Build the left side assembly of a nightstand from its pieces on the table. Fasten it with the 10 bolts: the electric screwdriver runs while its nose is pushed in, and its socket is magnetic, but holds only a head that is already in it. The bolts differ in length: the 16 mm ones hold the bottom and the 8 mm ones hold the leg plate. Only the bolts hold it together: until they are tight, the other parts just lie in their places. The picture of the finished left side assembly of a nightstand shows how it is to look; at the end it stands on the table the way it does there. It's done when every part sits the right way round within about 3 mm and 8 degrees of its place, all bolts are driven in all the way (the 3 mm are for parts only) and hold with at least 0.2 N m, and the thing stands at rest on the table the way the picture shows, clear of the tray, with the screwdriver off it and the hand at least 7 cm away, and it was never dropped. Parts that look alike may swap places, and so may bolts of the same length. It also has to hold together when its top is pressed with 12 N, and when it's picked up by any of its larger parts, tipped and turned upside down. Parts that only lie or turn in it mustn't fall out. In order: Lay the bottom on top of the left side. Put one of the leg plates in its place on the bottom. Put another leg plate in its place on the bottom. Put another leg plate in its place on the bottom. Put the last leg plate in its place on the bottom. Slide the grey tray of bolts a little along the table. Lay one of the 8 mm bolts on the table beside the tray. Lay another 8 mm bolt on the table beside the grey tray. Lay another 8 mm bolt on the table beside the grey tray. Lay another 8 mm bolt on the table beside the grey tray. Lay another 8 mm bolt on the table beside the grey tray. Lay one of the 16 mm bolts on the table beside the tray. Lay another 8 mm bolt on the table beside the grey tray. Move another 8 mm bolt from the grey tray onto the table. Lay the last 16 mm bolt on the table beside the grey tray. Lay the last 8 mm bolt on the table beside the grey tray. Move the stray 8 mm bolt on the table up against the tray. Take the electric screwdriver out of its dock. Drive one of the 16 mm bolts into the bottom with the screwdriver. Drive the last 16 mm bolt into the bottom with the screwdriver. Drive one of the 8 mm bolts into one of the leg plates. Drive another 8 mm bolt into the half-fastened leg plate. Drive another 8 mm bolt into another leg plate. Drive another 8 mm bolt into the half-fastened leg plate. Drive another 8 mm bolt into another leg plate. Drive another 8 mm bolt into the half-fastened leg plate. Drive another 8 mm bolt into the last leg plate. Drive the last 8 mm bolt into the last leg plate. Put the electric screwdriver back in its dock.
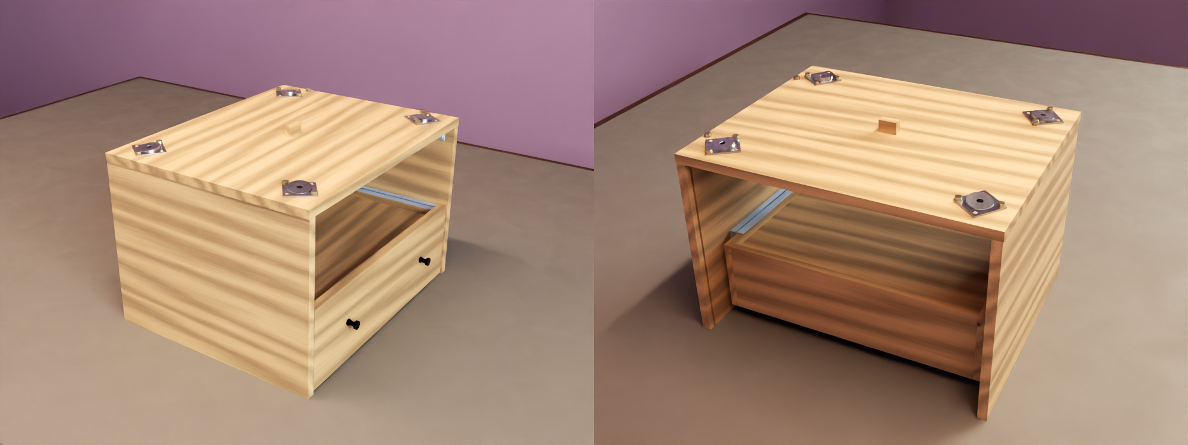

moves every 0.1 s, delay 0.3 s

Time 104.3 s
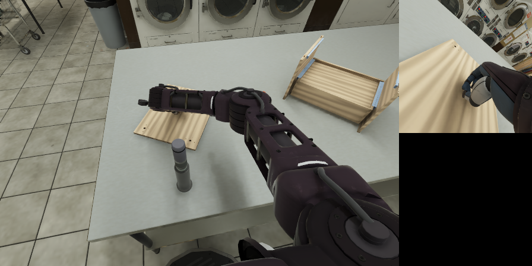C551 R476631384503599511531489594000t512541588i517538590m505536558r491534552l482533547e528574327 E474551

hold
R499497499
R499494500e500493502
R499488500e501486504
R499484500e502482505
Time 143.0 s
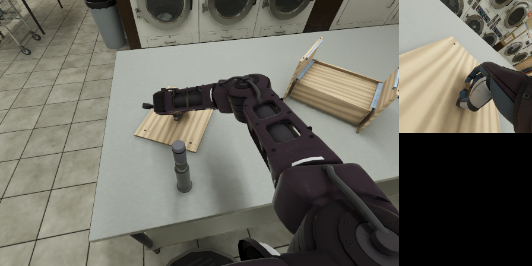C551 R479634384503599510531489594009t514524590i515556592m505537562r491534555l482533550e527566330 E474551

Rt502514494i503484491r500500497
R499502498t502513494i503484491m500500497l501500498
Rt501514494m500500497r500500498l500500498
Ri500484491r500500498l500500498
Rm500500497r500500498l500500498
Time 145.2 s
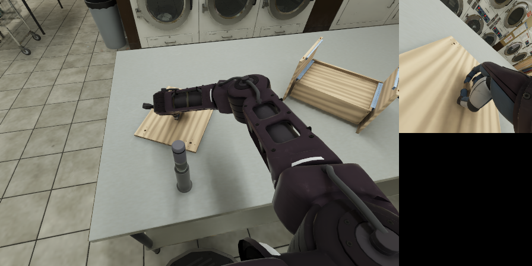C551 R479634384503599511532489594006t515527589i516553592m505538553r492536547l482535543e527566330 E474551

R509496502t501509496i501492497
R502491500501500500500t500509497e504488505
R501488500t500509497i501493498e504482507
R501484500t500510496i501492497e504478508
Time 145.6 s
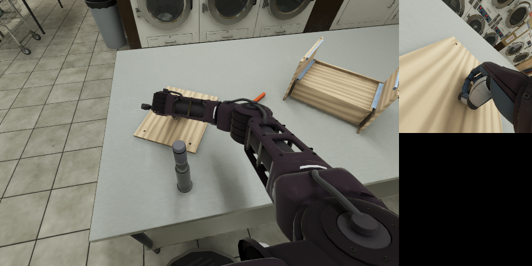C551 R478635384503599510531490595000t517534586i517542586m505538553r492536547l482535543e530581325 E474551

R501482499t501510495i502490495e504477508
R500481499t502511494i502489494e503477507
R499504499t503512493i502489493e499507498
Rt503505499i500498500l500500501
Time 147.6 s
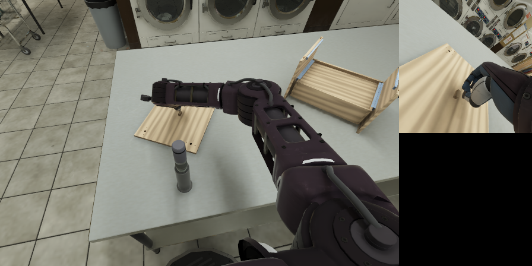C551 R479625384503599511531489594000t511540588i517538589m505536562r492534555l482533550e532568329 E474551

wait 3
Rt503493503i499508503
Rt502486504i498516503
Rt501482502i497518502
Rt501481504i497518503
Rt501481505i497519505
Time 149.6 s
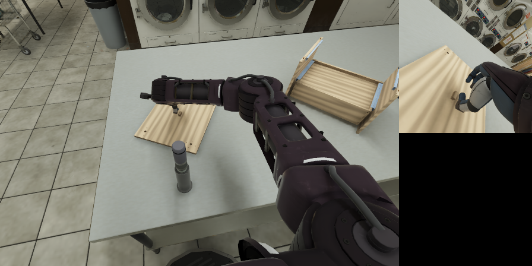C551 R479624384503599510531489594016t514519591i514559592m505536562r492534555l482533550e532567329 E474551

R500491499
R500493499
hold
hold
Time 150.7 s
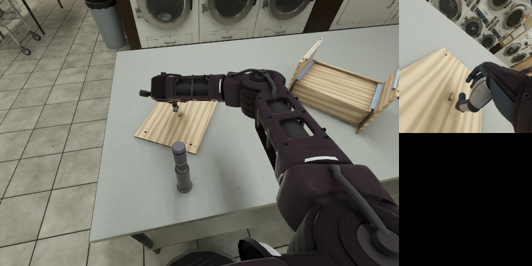C551 R479621384503599510531489594016t514519591i514559592m505536562r492534555l482533550e532563330 E474551

R503516498e497502500
R500509499
hold
hold
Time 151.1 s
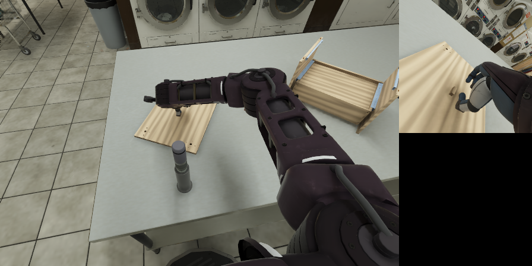C551 R482627383503599510531489594016t514519591i514559592m505536562r492534555l482533550e533563330 E474551

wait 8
R499500499
R496502499
R492505499500501500500e490501500
R492506499
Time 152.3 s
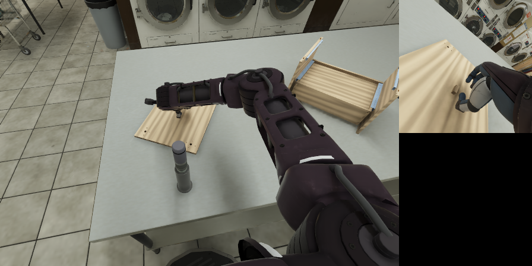C551 R482629383503599510531489594016t514519591i514559592m505536562r492534555l482533550e532563330 E474551

R493506499e490499500
R497506499
R498507499
R500505499
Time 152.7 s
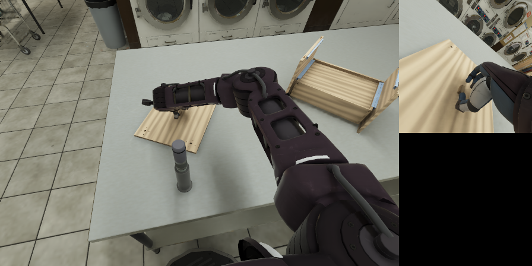C551 R479630383503599510532489594016t514519591i514559592m505536562r492534555l482533550e529562330 E474551

hold
hold
hold
hold
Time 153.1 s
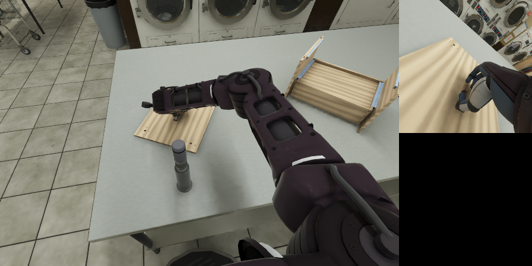C551 R479632383503599510532489594016t514519591i514559592m505536562r492534555l482533550e527563330 E474551

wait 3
R500500499
R499501499
R499503499
R499503499
R500499499
R500499499
hold
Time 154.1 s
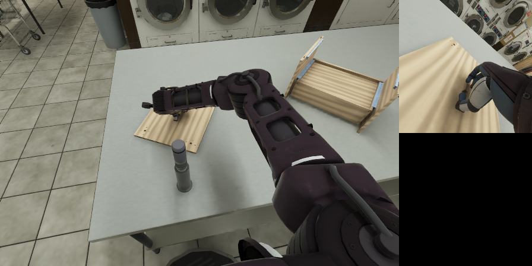C551 R479633383503599510532489594016t514519591i514559592m505536562r492534555l482533550e527563330 E474551

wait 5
Rt500501500
hold
Rt501500500
hold
hold
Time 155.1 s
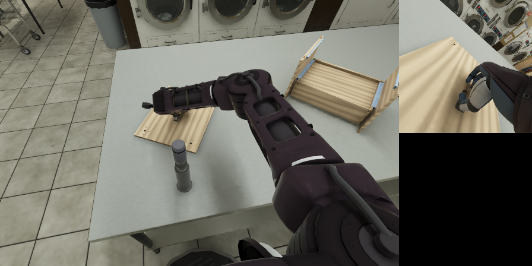C551 R479633383503599510532489594015t514520590i514559592m505536562r492534555l482533550e527563330 E474551

hold
R500501498
R500502498501500500500t500505500i501495500
hold
Ri501495500
Ri500500499
hold
R500502499t500502501
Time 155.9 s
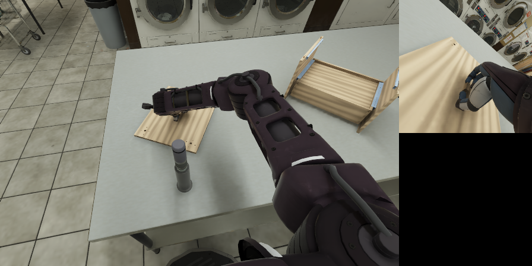C551 R479633383503599511532489594011t514523590i515556592m505536562r492534555l482533550e527564330 E474551

hold
Rt500503501
hold
R501503500
hold
Rt500499499i500498499
Rt501506497i501491497m500500498r500500498l500500499
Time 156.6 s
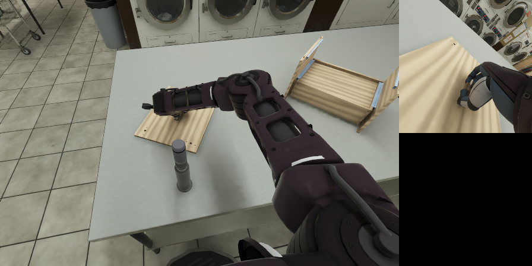C551 R479633383502599511532489594006t514527590i515556591m505536562r492534555l482533550e527564330 E474551

R500502499t502512494i503486494m500500497l500500498
R500502499t502514494i503487494r500500497l501500498
Rt502515493i503486493m500500497l501500498
Ri501486493r500500498l501500498
Rm500500497r500500498l500500498
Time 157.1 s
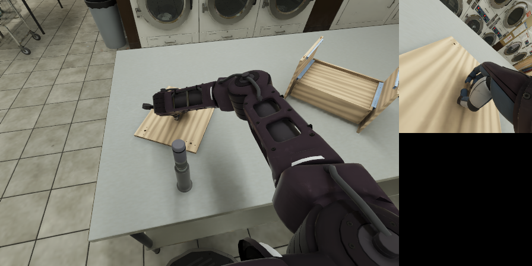C551 R479634383503599511532489594005t515527589i516554591m505536560r492534554l482533548e527564330 E474551

Ri498486492r500500498l500500498
Rm500500497r500500498l500500498
Rr500500498
Rr500501498l500501499
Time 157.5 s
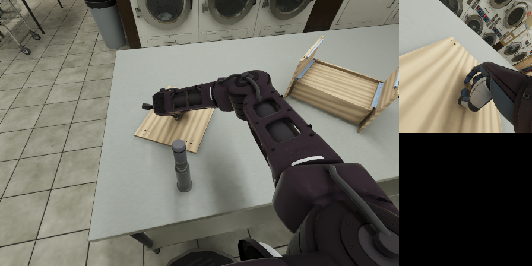C551 R479634383502599511532489594005t513528589i516554591m505536556r492534551l483533546e527564330 E474551

Rm500501499l500501499
Rm500501499e514556484
Rm500501499r500501499l500501499
R506500500t503513493i503484491
R507497501t501508497i501493498e504505498
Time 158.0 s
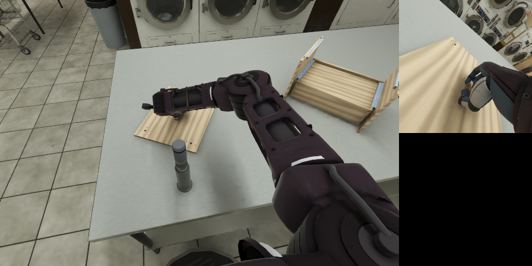C551 R478634383503599511531489594005t513528589i515554591m505537554r492534548l482534544e527564330 E474551

R501493499t501508498r500501499e502489504
R500488499t501508497i500494499e501483506
R501485499t501509496i499493498e502481507
R500504499t502509495i500491496e499507498
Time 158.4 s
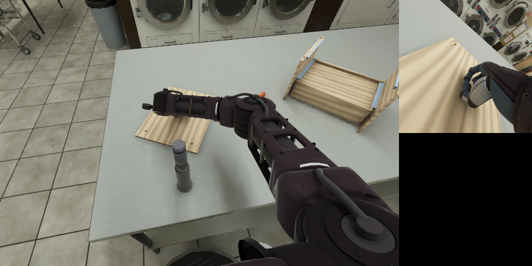C551 R479634383503599511532489594000t516538585i519542586m505538553r492535547l482535543e531577326 E474551

Rt504510494i502491495
Rt504510495i501492496
Ri501493497
Rt504505499i501496500
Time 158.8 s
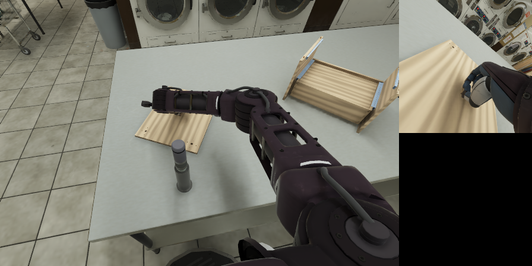C551 R478632383503599511532489594000t513541586i517539586m505538553r492536547l482535543e531573328 E474551

Rt503497503i499503504m500500502r500499502l500500502
Rt503495504i499505504m500499505r500498504l500499504
R500505499m500499506r500498506l500498505
Rt503498502i499502502m500499505r500499505e499498500
R500501499t503500501i500500501m500500503
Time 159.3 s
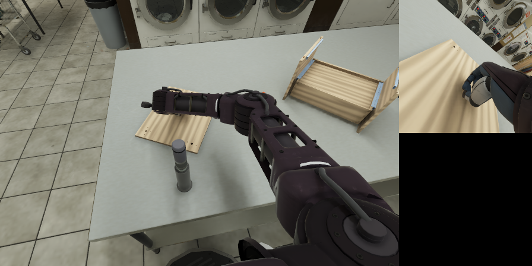C551 R479632383503599511532488594000t512541587i517538588m506537554r492535548l482535544e531575327 E474551

R501495499t503501501i500499501m500500501r500501500e502491503
R501488498t503499502i499501502r500500499e503486505
R500482498t503496503i499504503r500500501e502480506
R499480498m500500501l500500501e501479506
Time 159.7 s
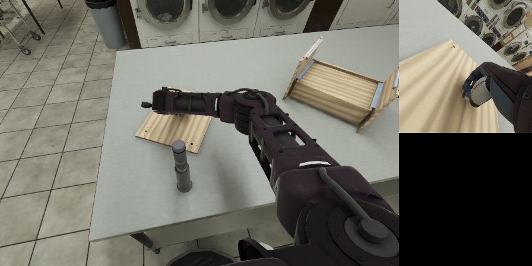C551 R479632383503599511532489594000t512541587i517538588m506536560r492534553l482533548e530574327 E474551

R499483499m500500502r500500502e501481505
R500490499l500500501
Rl500500501
hold
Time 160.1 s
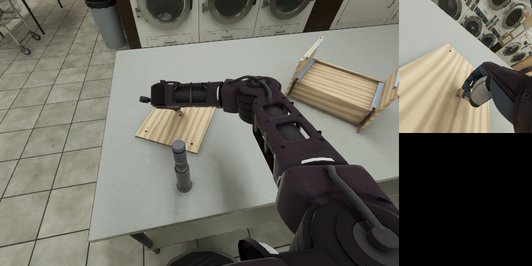C551 R479625383503599511532488594000t511540588i517538589m506536560r492534554l482533549e531567329 E474551

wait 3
Rt503494503i499506503
Rt502487504i498513503m500500501
Rt501482503i497519502
Rt501480503i497520503
Ri497519504
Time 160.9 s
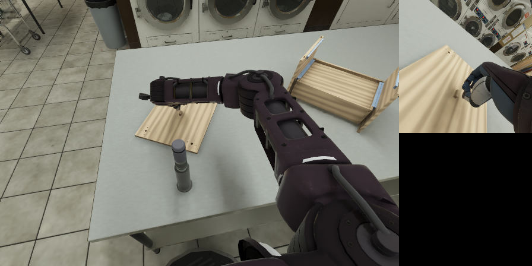C551 R479623383503599511532489594000t511540588i517539589m506536562r492534555l482533550e532564330 E474551

Rt502483504
Rt503494501
Ri500502500
hold
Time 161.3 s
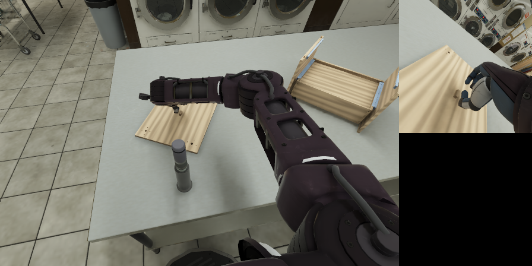C551 R479623383503599511532489594010t512523590i514556591m506536563r492534555l482533550e532564330 E474551

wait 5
R499498499
R499495499
R499492500e499492501
R500491500
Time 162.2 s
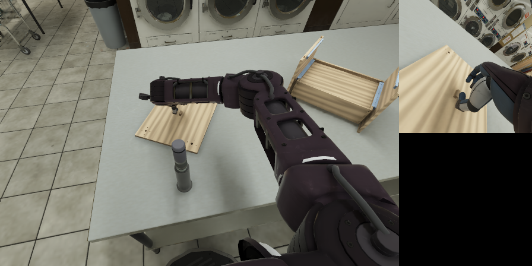C551 R479623383503599511532489594015t514520591i514559591m506536563r492534555l482533550e532564330 E474551

R500492499
hold
hold
hold
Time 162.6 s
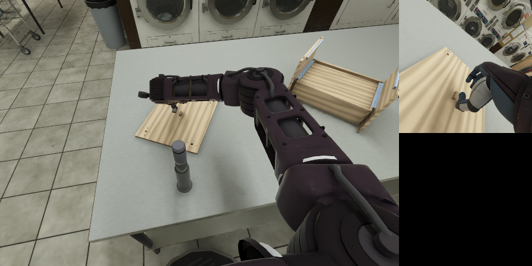C551 R479621383503599511532489594015t514520591i514559591m506536563r492534555l482533550e532562330 E474551

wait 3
R502503498e500496501
R508512497499500500500e503496501
R510518497
R506517497e500502500
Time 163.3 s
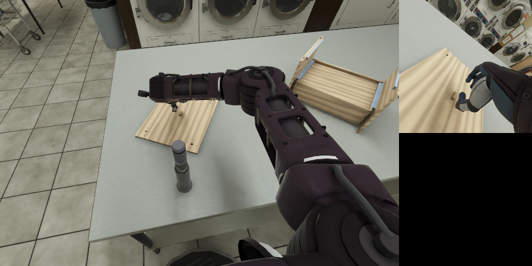C551 R479620383503599511532489594015t514520591i514559591m506536563r492534555l482533550e532562330 E474551

R501512498
hold
hold
hold
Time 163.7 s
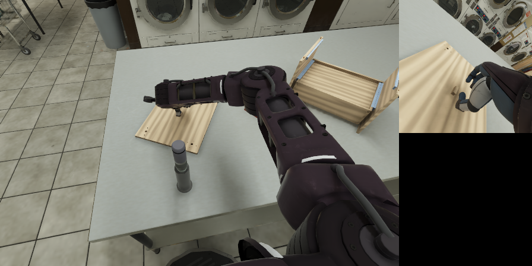C551 R482627382503599510532490594015t514520591i514559591m506536563r492534555l482533550e533561330 E474551

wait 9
R498502500
R496505501500499499500e492499500
R494507501
R495506500e492499500
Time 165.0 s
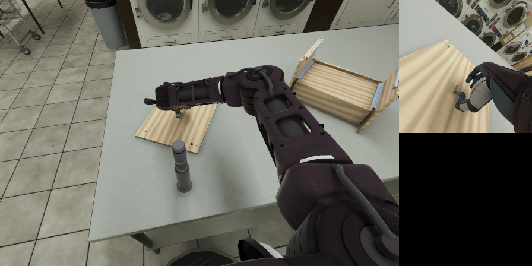C551 R482628382503599510532490594015t514520591i514559591m506536563r492534555l482533550e532561330 E474551

R497507499
R499506499
R499505499
hold
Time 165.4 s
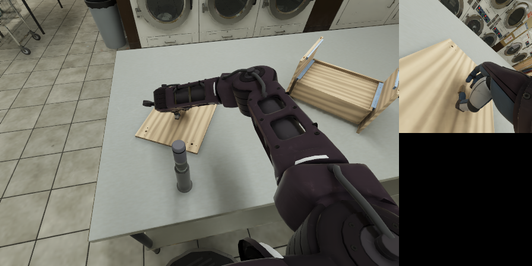C551 R480631383503599510531490595015t514520591i514559591m506536563r492534555l482533550e529561330 E474551

hold
hold
hold
hold
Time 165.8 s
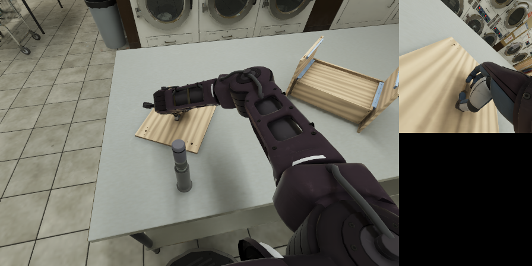C551 R480633383503599510531490595015t514520591i514559591m506536563r492534555l482533550e528562330 E474551

hold
R500501498
R500502498
R500503499
R500499499t500499500
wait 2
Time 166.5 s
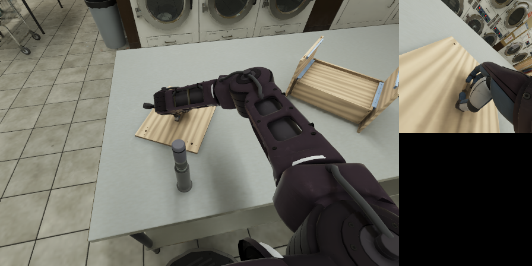C551 R480633383503599510531490595015t514520590i514559591m506536563r492534555l482533550e528562330 E474551

hold
hold
hold
hold
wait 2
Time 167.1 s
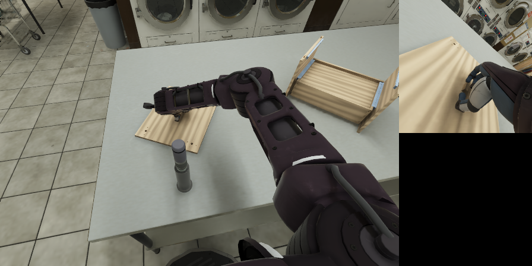C551 R480633383503599510531490595016t514519590i514559591m506536563r492534555l482533550e528562330 E474551

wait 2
R499500499501500501500
R499502499t500502500i500498500
R500502499t500505500i500495500
hold
Ri501495500
Ri500499500
R500502499t501501501i500501500
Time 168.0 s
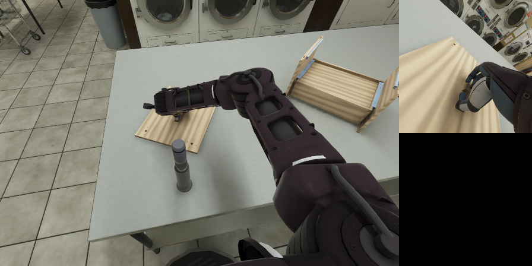C551 R480633383502599511531489594013t514521590i514557591m506536563r492534555l482533550e528563330 E474551

Rt500498500i500499499
Rt501504498i501492497m500500498r500500499l500500499
Rt502510496i503486494m500500497r500500497l500500498
R500502499t502514495i503485492
Rm500500497l501500498
